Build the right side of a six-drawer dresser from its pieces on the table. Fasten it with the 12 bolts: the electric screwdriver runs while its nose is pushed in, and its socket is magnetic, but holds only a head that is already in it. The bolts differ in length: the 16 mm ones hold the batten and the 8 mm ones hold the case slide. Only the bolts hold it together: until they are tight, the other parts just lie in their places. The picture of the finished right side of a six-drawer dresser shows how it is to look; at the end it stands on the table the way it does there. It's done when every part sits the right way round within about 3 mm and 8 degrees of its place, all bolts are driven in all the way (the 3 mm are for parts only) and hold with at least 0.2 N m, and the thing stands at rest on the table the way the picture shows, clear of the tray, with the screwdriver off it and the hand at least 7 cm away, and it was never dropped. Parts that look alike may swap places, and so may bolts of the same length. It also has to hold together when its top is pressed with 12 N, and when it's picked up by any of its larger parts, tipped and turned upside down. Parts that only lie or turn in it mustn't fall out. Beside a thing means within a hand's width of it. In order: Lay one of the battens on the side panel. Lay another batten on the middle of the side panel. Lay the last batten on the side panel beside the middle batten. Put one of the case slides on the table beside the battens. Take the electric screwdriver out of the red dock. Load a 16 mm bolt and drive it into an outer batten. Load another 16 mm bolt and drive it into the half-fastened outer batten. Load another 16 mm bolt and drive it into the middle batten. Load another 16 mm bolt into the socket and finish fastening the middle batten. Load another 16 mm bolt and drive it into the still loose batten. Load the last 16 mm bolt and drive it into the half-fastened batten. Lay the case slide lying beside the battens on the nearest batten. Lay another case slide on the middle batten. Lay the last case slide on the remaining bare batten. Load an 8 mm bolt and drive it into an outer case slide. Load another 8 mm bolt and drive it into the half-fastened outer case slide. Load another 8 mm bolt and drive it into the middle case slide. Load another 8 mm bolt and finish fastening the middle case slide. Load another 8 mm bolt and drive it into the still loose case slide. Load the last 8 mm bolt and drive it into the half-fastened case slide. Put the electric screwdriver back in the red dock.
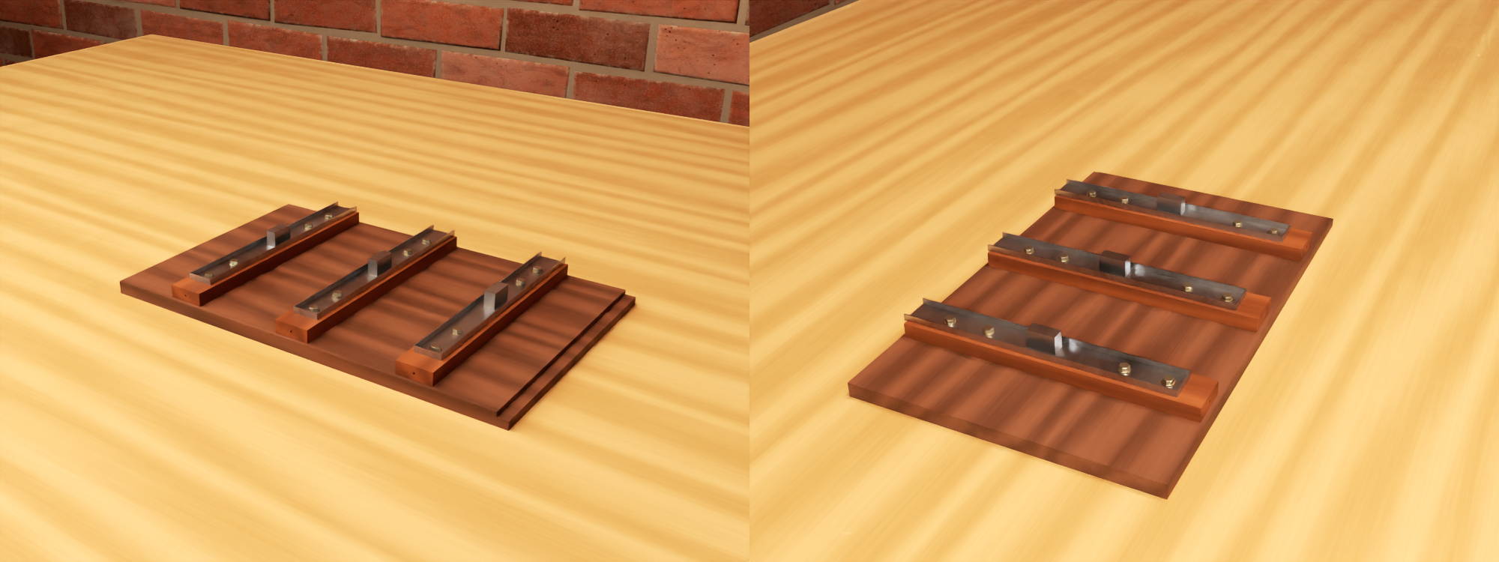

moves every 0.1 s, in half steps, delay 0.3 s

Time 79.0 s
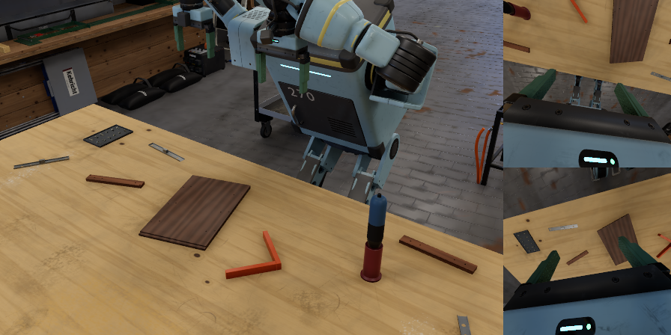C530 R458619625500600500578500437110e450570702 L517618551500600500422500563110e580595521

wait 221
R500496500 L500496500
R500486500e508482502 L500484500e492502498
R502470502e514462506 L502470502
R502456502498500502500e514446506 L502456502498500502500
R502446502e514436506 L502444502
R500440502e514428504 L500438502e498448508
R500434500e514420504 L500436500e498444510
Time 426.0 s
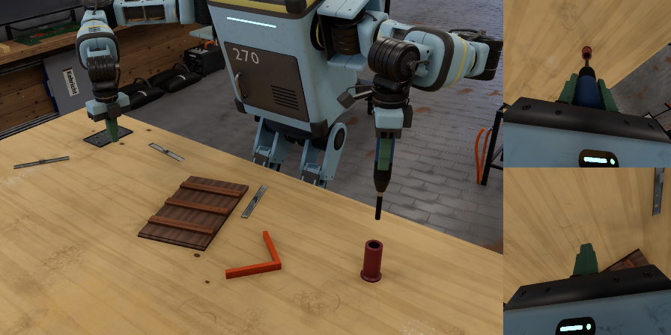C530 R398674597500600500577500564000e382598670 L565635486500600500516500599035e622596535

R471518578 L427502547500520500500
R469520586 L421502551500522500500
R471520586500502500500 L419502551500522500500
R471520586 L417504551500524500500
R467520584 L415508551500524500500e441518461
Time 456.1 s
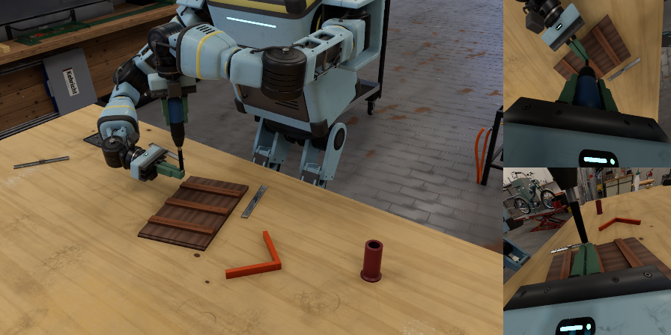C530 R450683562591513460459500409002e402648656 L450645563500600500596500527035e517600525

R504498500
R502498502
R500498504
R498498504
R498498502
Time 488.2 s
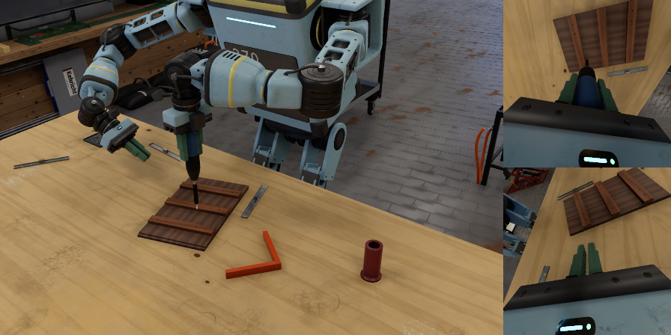C530 R416690602573560467453509412007e388624689 L463657534500600500567500574035e538607516

R435512577518504528500 L500516496
R437514577518504528500 L500510500
R437512579518506528500
R437512581518508528500 L500500500
R437512581516506528500
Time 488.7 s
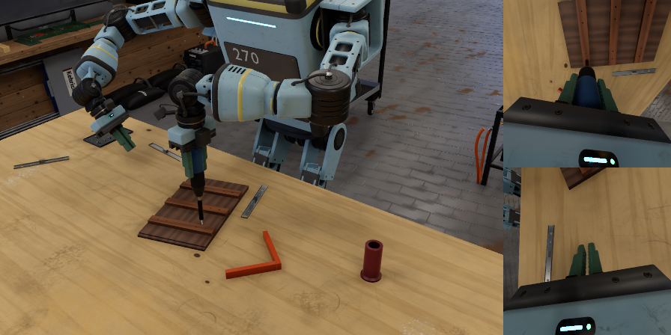C530 R402693621555580475447510416007e389616701 L464664530500600500563500578035e540610515

R435512581516506528500
R435510579516506528500
R437508577516506528500
R437508575514508528500
R441510573514508528500
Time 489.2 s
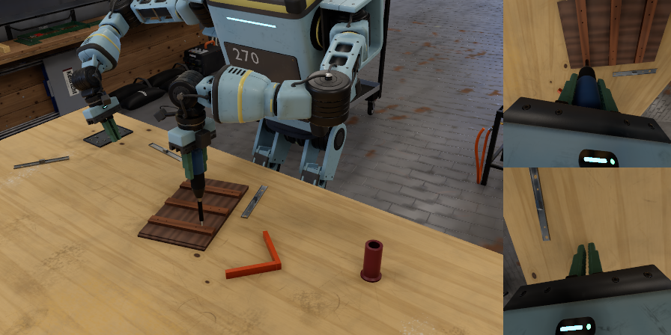C530 R384696644530594486439508421007e393607713 L464664530500600500563500578035e540610515

R445512569512506526500
R455516557510504522500
R469520542508504516500
R484522524504502508500
R492520510502500504500
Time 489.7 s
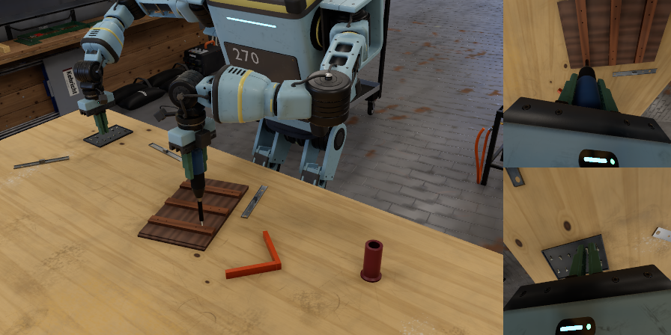C530 R369699664506600497433502426007e397602721 L464664530500600500563500578035e540610515

R496514500
hold
hold
hold
hold
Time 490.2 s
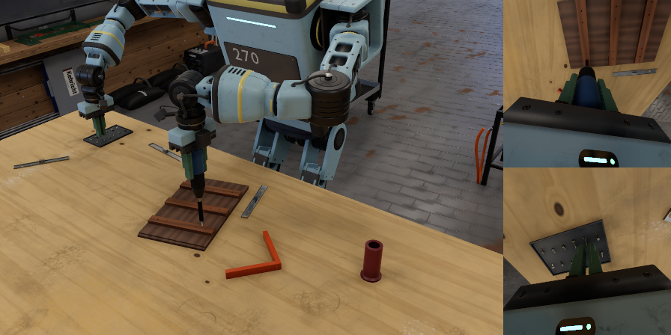C530 R365703668500600500432500427007e397602721 L464664530500600500563500578035e540610515

hold
hold
hold
hold
hold
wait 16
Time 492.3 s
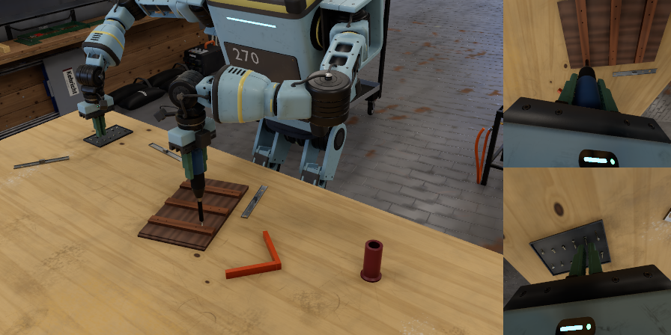C530 R365703668500600500432500427007e397602721 L464664530500600500563500578035e540610515

hold
hold
hold
hold
hold
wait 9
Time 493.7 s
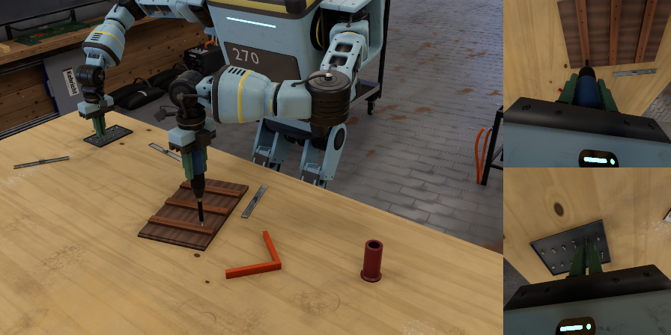C530 R365703668500600500432500427007e397602721 L464664530500600500563500578035e540610515

hold
hold
hold
hold
hold
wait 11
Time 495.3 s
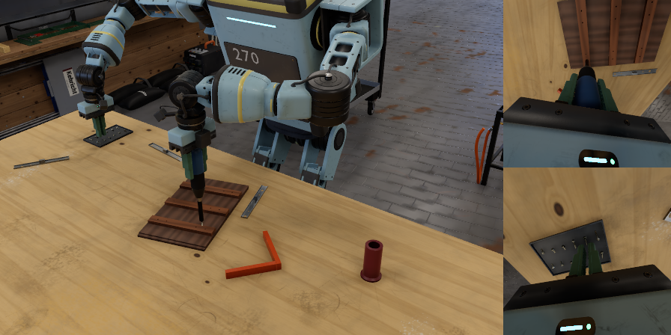C530 R365703668500600500432500427007e397602721 L464664530500600500563500578035e540610515

hold
hold
hold
hold
hold
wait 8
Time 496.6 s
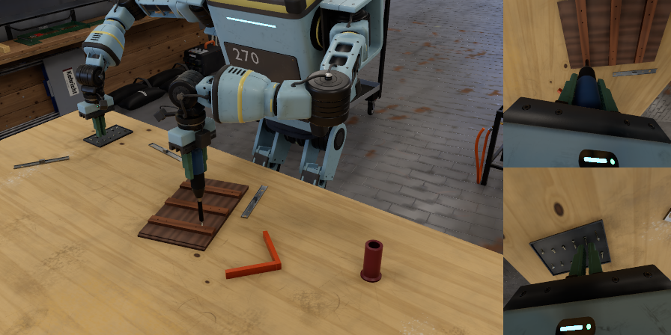C530 R365703668500600500432500427007e397602721 L464664530500600500563500578035e540610515

hold
hold
hold
hold
hold
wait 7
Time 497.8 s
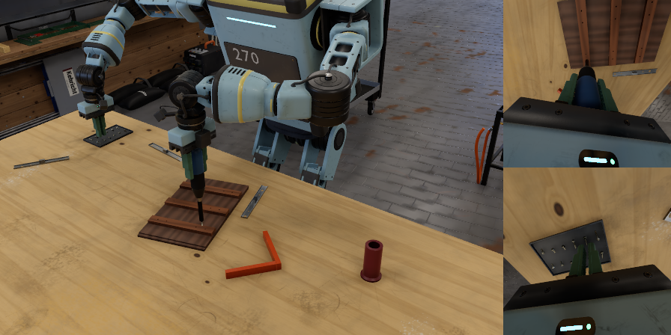C530 R365703668500600500432500427007e397602721 L464664530500600500563500578035e540610515

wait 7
L504498500
L508502496e510494496
L508504494
L506506494
L504506496
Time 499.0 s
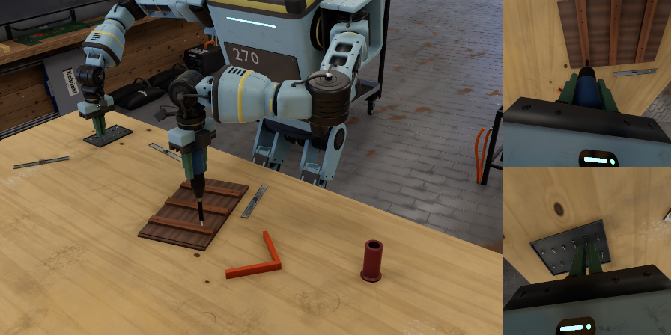C530 R365703668500600500432500427007e397602721 L465664530500600500563500578035e540610515

L502506498
L502504498
hold
hold
hold
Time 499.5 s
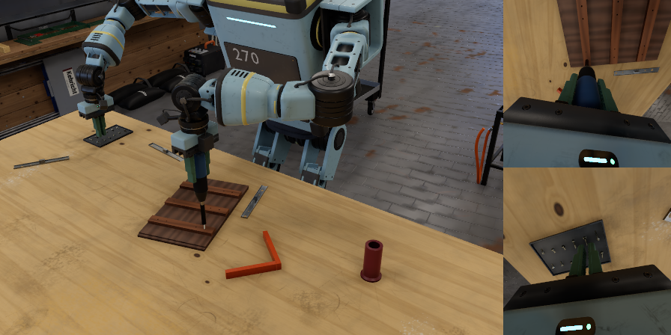C530 R365703668500600500432500427007e397602721 L466666529500600500563500578035e541610515

hold
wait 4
L502502500
L502500500
L502500502
hold
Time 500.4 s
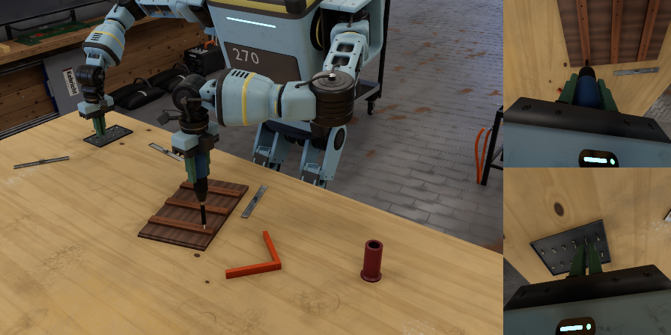C530 R365703668500600500432500427007e397602721 L466666529500600500563500578035e542610515

L498498502
L496498502500500500500
L496498498
L498498496
L500498496
